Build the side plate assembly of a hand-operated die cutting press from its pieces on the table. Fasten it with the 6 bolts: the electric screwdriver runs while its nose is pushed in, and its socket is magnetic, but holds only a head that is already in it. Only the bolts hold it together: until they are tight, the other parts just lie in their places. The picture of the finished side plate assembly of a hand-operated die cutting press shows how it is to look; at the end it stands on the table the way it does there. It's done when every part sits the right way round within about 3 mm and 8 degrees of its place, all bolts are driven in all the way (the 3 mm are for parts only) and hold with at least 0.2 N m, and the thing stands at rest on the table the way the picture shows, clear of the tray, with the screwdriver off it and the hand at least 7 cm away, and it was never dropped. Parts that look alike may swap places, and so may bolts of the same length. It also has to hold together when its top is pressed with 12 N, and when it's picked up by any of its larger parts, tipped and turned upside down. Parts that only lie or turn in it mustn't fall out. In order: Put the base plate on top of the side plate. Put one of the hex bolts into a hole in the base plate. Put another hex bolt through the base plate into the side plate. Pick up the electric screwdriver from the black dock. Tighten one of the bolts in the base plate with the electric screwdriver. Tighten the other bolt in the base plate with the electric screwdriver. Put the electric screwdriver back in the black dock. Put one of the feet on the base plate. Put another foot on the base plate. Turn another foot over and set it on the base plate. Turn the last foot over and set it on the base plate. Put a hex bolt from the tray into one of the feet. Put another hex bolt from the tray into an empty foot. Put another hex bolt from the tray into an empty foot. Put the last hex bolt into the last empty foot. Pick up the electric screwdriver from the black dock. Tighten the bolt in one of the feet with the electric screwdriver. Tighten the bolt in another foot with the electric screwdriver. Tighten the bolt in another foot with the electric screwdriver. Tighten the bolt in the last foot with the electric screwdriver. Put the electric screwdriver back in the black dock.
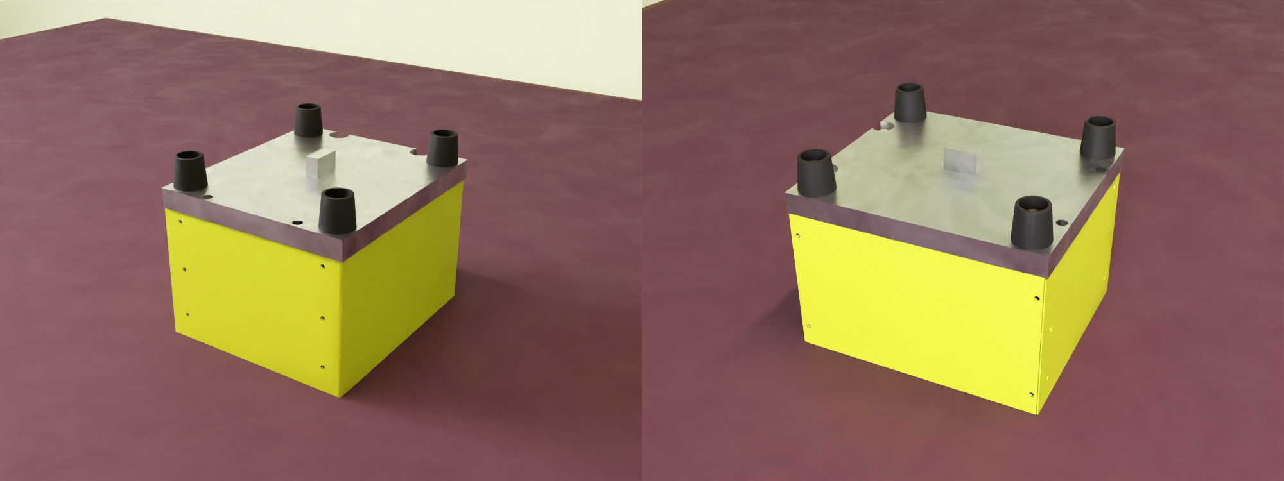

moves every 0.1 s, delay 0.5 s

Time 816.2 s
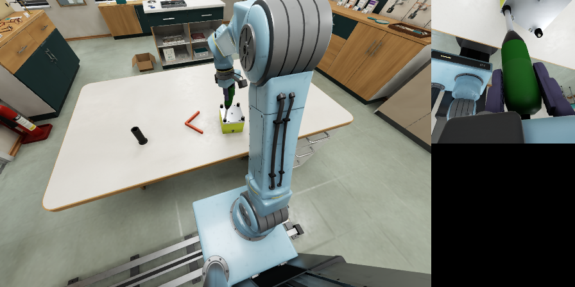C554 R513598379514598489562500578036e522520310

hold
R500504501
hold
hold
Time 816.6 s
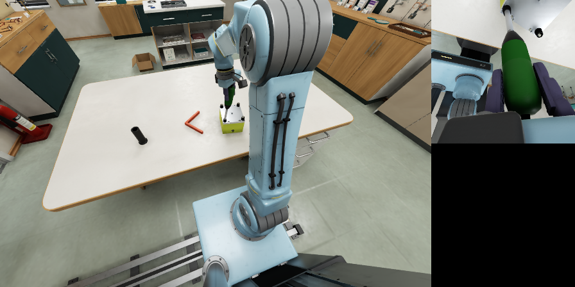C554 R513598379513599489563500578036e523520310

hold
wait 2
Re507500503
hold
hold
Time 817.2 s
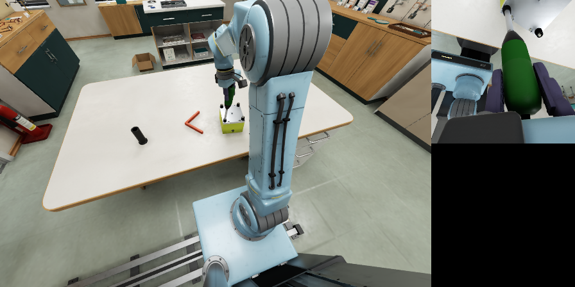C554 R513598379513598489563500578036e523520310

hold
hold
hold
hold
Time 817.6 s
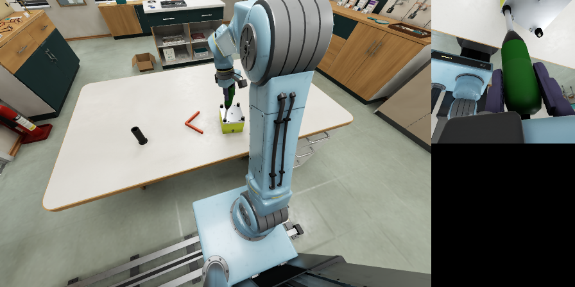C554 R513598379514598489563500578036e524520311

hold
hold
hold
hold
hold
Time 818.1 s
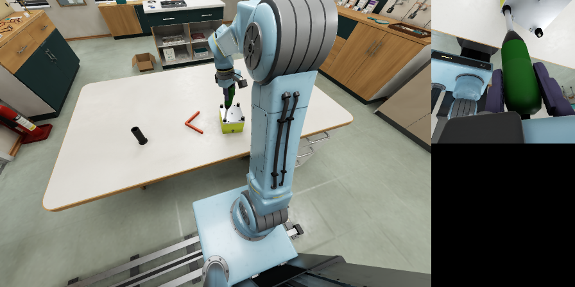C554 R513598379513598489563500578036e524520311

hold
hold
hold
hold
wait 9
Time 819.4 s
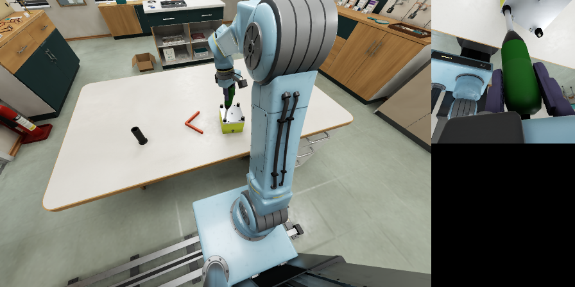C554 R513598379513598489563500578036e524520311

hold
hold
hold
hold
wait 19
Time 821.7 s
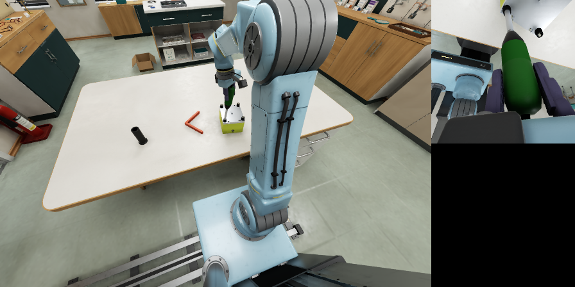C554 R513598379513598489563500578036e524520311

hold
hold
hold
hold
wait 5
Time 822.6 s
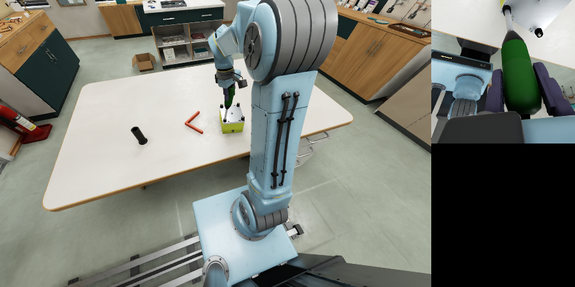C554 R513598379513598489563500578036e524520311

hold
hold
hold
hold
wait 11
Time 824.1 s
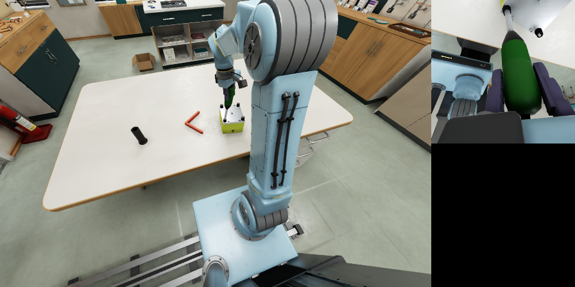C554 R513598379513598489563500578036e524520311

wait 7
R500500500
R500492500
R504484501
R512478504500499499500
R524480508499500497500
R533492511497500496500
R536500512497500496500
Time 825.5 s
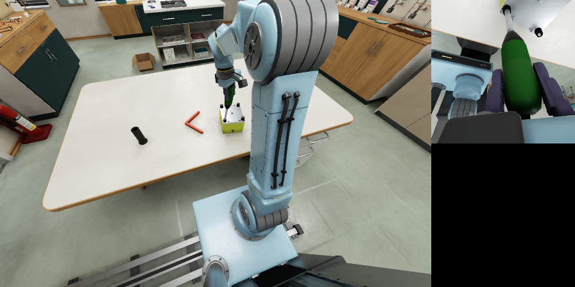C555 R513597379513598489563500578036e524520310

R532502511497500497500
R523503507498500498500
R515507505
R507506502500500499500
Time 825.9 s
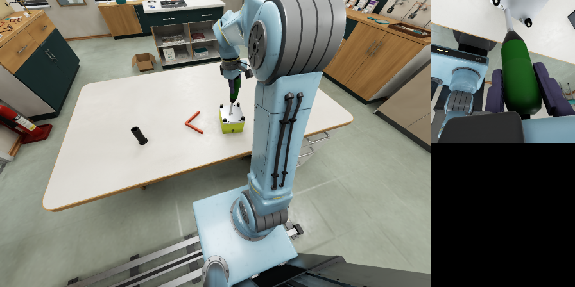C555 R520590381516598487563500578036e526520310

R502503501
hold
hold
hold
